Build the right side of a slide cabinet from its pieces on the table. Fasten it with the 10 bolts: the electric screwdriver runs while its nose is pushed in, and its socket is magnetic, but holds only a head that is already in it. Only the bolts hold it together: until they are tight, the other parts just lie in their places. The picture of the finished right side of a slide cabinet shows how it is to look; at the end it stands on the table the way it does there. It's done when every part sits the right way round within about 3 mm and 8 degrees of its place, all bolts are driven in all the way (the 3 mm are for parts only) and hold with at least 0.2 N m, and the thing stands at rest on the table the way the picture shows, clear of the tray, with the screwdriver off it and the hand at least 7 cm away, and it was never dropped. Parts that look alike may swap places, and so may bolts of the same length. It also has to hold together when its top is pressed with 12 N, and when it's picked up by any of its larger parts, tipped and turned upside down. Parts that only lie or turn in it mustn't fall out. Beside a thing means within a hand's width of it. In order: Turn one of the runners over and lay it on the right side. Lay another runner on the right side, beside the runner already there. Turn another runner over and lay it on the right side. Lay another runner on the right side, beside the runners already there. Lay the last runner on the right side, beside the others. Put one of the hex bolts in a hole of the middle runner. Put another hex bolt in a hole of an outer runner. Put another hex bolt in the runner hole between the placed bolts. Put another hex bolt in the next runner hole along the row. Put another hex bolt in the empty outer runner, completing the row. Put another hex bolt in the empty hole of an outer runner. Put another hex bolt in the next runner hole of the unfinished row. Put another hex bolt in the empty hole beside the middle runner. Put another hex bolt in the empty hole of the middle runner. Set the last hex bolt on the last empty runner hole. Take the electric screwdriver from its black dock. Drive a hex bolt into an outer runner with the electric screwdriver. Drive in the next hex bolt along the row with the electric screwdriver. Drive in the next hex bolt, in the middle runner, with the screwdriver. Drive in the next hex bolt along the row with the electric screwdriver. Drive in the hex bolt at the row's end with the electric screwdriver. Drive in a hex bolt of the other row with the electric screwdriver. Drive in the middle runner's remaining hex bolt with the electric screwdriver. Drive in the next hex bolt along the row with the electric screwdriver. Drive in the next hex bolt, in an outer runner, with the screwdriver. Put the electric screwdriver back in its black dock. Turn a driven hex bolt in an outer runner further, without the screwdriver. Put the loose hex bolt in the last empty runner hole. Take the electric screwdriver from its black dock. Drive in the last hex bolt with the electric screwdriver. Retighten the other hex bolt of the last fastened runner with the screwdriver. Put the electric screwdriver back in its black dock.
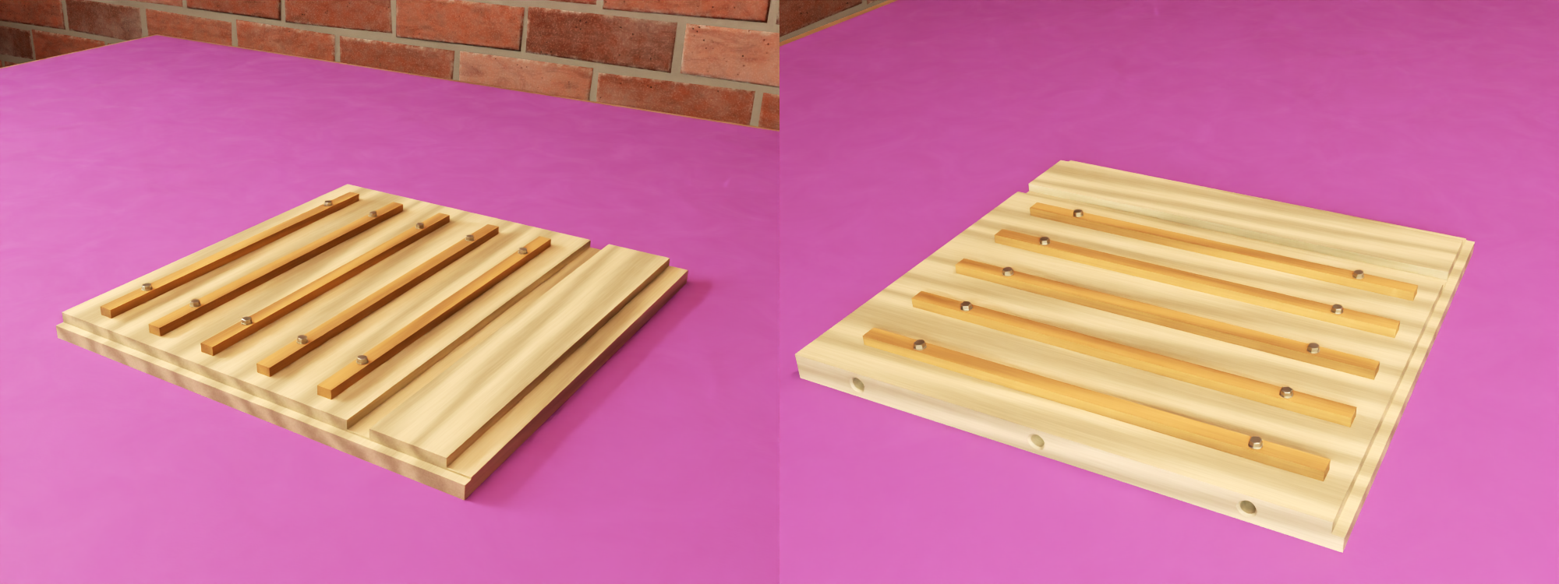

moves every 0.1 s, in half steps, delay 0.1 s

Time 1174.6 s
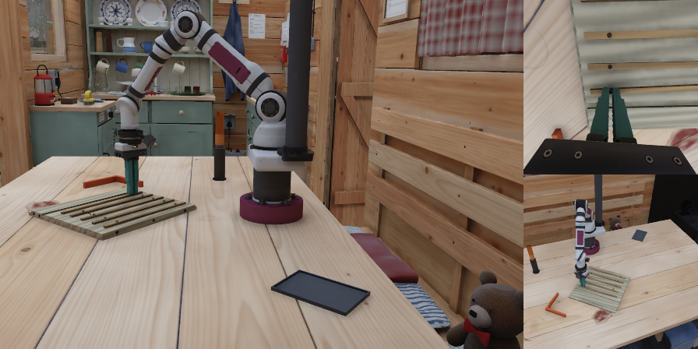C512 R409589587501600499435500424005

R498518501500492500500
hold
hold
hold
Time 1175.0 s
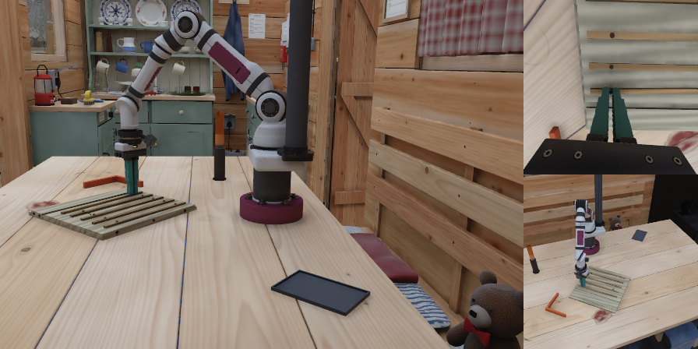C512 R409589587501600499438500422005

hold
hold
R497518499501498502500
R497518499501492502500
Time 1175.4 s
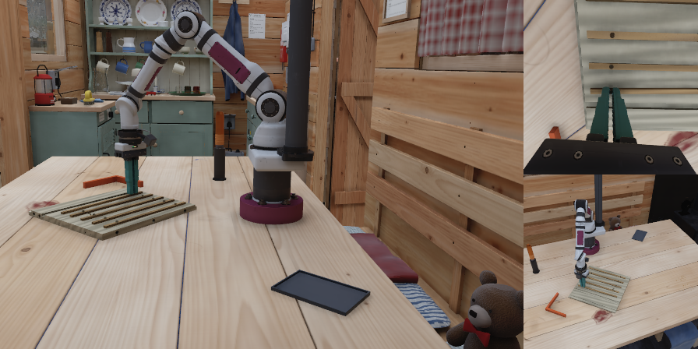C512 R409589587501600499438500422005

R497518499501488502500
R500518500500486500500
R500518500500484500500
R500518500500484500500
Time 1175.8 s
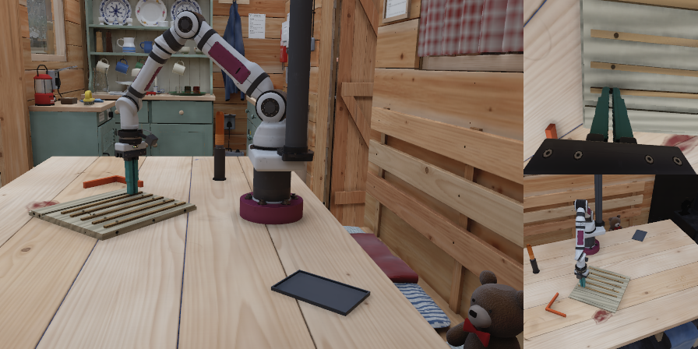C512 R409589587501600499444500417005

R500518500500484500500
R499518498500484500500
R499518498500484500500
R499518498498484501500
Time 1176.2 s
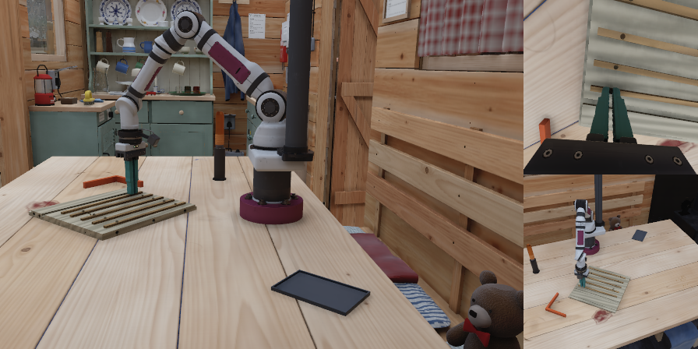C512 R409589587501600500453500412005

R499518498498484501500
R499518498500484500500
R499518498500484500500
R499518498500484500500
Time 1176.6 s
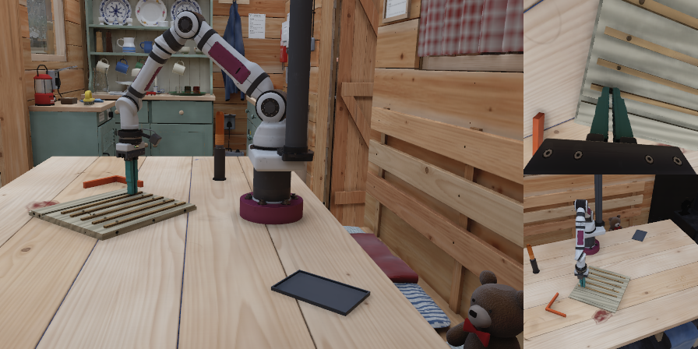C512 R409589587502600500463500407005

R499518498498484501500
R499518498498484501500
R499518498500484500500
R499518498500484500500
